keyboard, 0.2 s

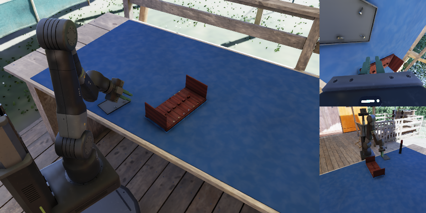R -171 891 1028, 63 72 30, 32 -59 75, 15. Base. Camera 958, -1 68 73, 100 2 0

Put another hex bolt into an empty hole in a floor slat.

> a19 r1 s3 k6 q8 l5
